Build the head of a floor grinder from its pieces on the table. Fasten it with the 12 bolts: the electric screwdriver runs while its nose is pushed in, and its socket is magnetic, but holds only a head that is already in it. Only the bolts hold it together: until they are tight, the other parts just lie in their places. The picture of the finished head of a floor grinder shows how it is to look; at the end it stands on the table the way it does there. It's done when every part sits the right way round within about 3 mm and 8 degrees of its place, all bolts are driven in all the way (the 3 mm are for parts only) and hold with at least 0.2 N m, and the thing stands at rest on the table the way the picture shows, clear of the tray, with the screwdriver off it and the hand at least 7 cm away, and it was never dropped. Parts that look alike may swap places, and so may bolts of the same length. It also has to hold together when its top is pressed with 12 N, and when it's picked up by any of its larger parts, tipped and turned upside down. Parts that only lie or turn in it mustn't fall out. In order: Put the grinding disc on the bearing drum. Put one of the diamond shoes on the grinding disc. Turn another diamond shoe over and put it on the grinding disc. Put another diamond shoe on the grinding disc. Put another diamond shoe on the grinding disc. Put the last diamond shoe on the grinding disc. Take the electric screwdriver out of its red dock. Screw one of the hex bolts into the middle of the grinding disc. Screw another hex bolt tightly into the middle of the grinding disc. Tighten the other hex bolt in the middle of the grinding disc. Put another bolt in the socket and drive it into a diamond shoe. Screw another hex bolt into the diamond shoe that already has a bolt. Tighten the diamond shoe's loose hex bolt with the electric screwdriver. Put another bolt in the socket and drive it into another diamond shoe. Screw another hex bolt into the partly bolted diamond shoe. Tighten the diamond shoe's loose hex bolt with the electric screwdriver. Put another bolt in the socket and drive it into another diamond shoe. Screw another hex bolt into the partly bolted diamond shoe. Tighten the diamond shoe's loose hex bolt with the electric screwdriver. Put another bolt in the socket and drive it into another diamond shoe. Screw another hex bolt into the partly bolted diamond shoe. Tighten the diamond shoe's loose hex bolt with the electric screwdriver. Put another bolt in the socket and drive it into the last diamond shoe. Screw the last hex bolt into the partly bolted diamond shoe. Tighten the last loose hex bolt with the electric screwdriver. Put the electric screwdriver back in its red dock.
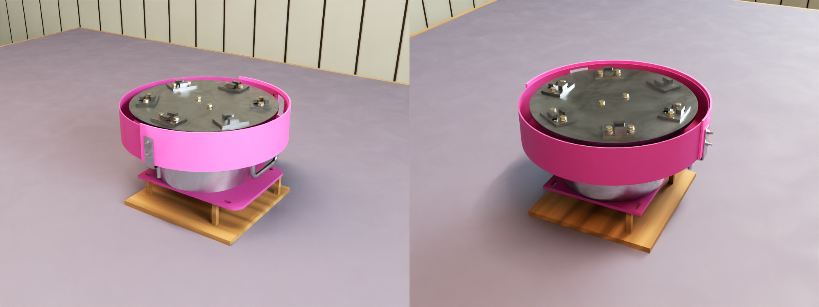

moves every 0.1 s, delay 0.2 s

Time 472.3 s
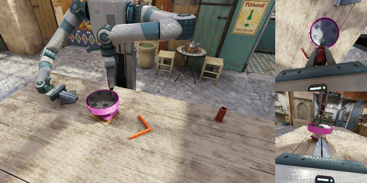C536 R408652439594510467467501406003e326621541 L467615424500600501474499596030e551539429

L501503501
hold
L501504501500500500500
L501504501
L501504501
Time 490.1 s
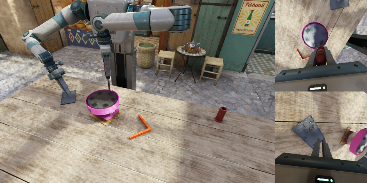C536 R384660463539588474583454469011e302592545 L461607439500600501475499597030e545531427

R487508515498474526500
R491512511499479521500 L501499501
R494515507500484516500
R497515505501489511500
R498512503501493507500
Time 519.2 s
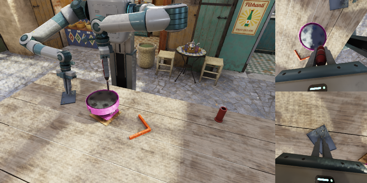C536 R379667473493598481594500465011e310592526 L458609442500600501473499596030e540529426

hold
hold
hold
hold
hold
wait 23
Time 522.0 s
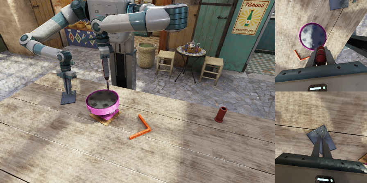C536 R379667473493598481594500465011e310592526 L458609442500600501473499596030e540529426

hold
hold
hold
hold
hold
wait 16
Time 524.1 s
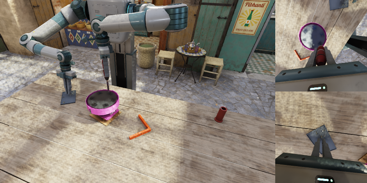C536 R379667473493598481594500465011e310592526 L458609442500600501473499596030e540529426

R501500500 L500499501
R501501500500499500500 L500501501
R501503500500498500500 L499502500
R501506501500496500500 L500503500
R501507501500496500500 L500502501
R500507501 L500502501
R500505501499498500500 L500502501
R500505501
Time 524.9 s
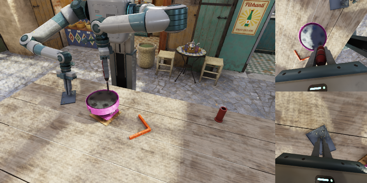C536 R379669473493598481595500468011e310592526 L458611442500600501473499596030e540530425

R500504501 L500501501
R500503501500500500500 L500501501
hold
hold
hold
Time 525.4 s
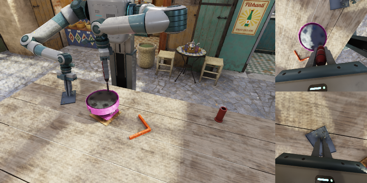C536 R379671473494598480595500470011e310593527 L458612442500600501473499596030e540531425

hold
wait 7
L501499501
R501500501 L501500501
L501501501
R501499501 L500501501
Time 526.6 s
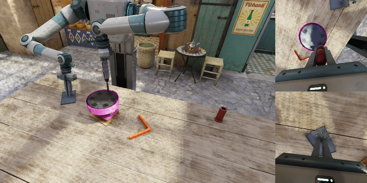C536 R379671473494598481595500469011e310593527 L458612442500600501473499596030e540531425

L500501501
R501499501500500500497
L501500501
L502500501
R500499500500500500497 L502500502
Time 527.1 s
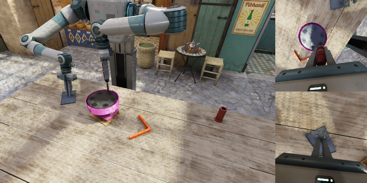C536 R379671473494598481595500469005e310593527 L458613442501600501473499596030e540531425

L501500502
R500499500500500500505 L500500502
R500499501500500500497 L499500501500500500500
hold
L500500500
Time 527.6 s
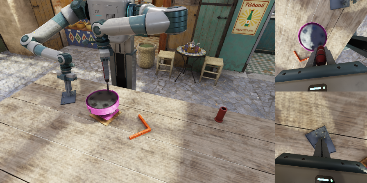C536 R379671473494598481595500469003e310593527 L458613442500600501473499596030e540531425

hold
R500499501500500500509 L501501501
hold
hold
R501499500500500500509
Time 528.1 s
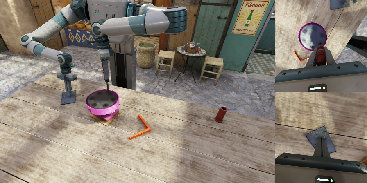C536 R379671473494598481595500469002e310593527 L458613442500600501473499596030e540532425

L500501501
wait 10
R500499501
R500496501499501500500
R501492501499502499500
R502486499499504496500 L501502501
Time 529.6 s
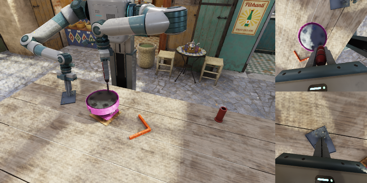C536 R379671473494598481595500469003e310593527 L458613442500600501473499596030e540532425

R505481497499507491500
R508479493498511485500
R512479490498516478500 L500502500
R515481486499521473500
R518481483500524469500 L500503500
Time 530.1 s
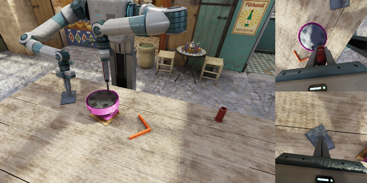C536 R380666472500598480592492463003e308591529 L458613442500600501473499596030e540532425

R519481481501525467500e488496528
R519481481503524465500
R519481481505524465500
R518481481507523464500
R518481480509522464500
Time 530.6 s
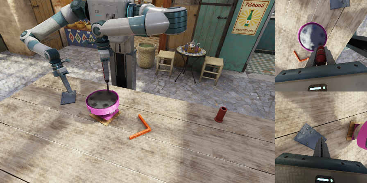C536 R387658465533591474565458436003e303589540 L458614442500600501473499596030e540532425

R518483479511521464500
R517486478513519464500 L501503501
R516490476514518464500
R515493475516516464500
R515495474517514463500
